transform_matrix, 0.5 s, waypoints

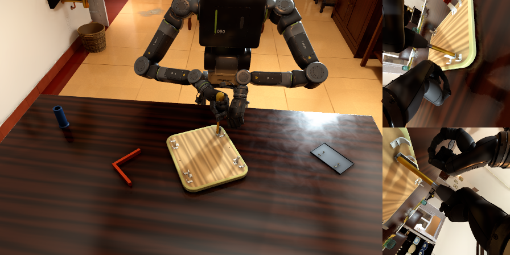R 491 -28 180, 99 -1 -10, 0 99 -11, 0, tips 17 58 117, 26 47 122, 5 42 119, -10 39 74, -21 37 70. L 399 59 45, 17 30 -94, -86 50 0, 0, tips 18 -40 106, 20 -50 107, 7 -44 68, -10 -42 60, -21 -40 54. Base. Camera 1369 -37 943, -73 -8 -68, -11 99 -1
right matrix: -0.104 -0.005 0.995 0.491 -0.106 0.994 -0.006 -0.028 -0.989 -0.106 -0.104 0.180; gripper: 0.000; thumb: 0.017 0.058 0.117; index: 0.026 0.047 0.122; middle: 0.005 0.042 0.119; ring: -0.010 0.039 0.074; little: -0.021 0.037 0.070
left matrix: -0.471 -0.865 0.175 0.399 -0.811 0.502 0.300 0.059 -0.347 0.000 -0.938 0.045; gripper: 0.000; thumb: 0.018 -0.040 0.106; index: 0.020 -0.050 0.107; middle: 0.007 -0.044 0.068; ring: -0.010 -0.042 0.060; little: -0.021 -0.040 0.054
base: 0.000 0.000 0.000

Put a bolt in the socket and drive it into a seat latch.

right matrix: -0.110 -0.008 0.994 0.492 -0.113 0.994 -0.004 -0.030 -0.987 -0.113 -0.111 0.171; thumb: 0.022 0.065 0.114; index: 0.020 0.038 0.117; ring: -0.010 0.041 0.066; little: -0.020 0.039 0.060
left matrix: -0.471 -0.865 0.174 0.399 -0.811 0.502 0.300 0.059 -0.347 0.000 -0.938 0.045; thumb: 0.018 -0.042 0.105; index: 0.020 -0.048 0.106; middle: 0.007 -0.044 0.067; ring: -0.010 -0.042 0.059
